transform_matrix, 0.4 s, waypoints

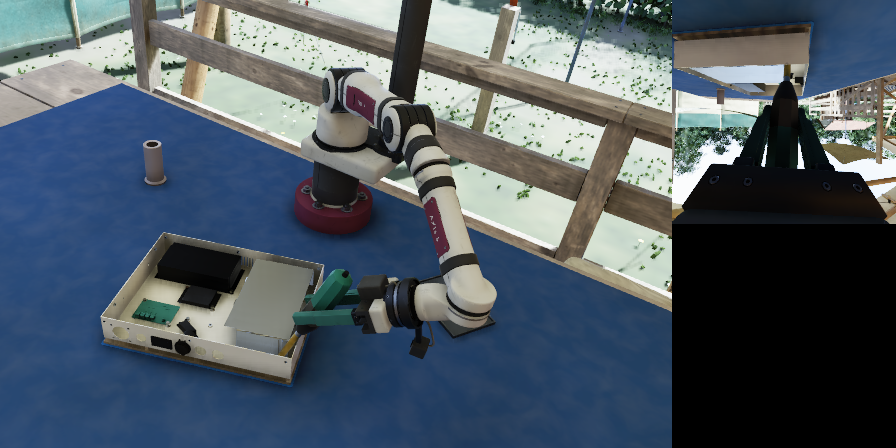R 408 207 136, 20 -87 -44, 98 20 6, 34. Camera 969 546 768, -71 -39 -58, -54 84 9
matrix: -0.039 0.979 0.202 0.408 0.444 0.198 -0.874 0.207 -0.895 0.055 -0.442 0.136; gripper: 0.034

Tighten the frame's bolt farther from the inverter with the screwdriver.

matrix: -0.039 0.978 0.204 0.409 0.449 0.199 -0.871 0.207 -0.893 0.058 -0.447 0.135; gripper: 0.000
